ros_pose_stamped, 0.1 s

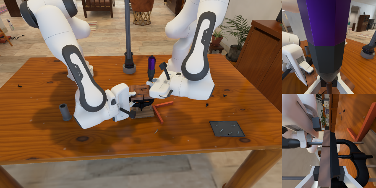R 486 17 133, -52 86 0, 0 0 -100, 33. L 456 101 208, -48 -87 -11, -87 49 -4, 11. Camera 1118 3 669, -78 6 -63, 7 100 1
right_pose: {position: {x: 0.4862, y: 0.0171, z: 0.1330}, orientation: {x: -0.681, y: -0.190, z: 0.189, w: 0.681}}
right_gripper: {position: 0.0333}
left_pose: {position: {x: 0.4558, y: 0.1009, z: 0.2077}, orientation: {x: 0.365, y: -0.650, z: 0.350, w: 0.568}}
left_gripper: {position: 0.0107}

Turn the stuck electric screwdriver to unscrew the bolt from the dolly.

right_pose: {position: {x: 0.4863, y: 0.0167, z: 0.1329}, orientation: {x: -0.683, y: -0.189, z: 0.189, w: 0.680}}
right_gripper: {position: 0.0000}
left_pose: {position: {x: 0.4561, y: 0.1022, z: 0.2076}, orientation: {x: 0.409, y: -0.622, z: 0.404, w: 0.532}}
left_gripper: {position: 0.0000}
